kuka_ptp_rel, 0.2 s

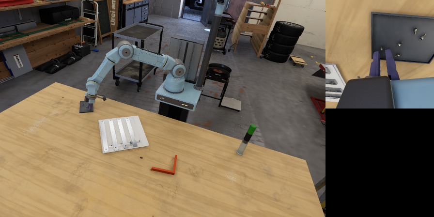R joints 55 66 2 79 -4 28 -27, 443 -511 786, 15 -12 -98, -61 -79 0, 12. Torso joints 575. Base. Camera 1408 273 1691, -79 -20 -58, -32 94 12

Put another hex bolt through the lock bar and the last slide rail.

PTP_REL {A1 0.08, A2 0.57, A3 0.03, A4 -0.01, A5 0.06, A6 -0.81, A7 -0.01}
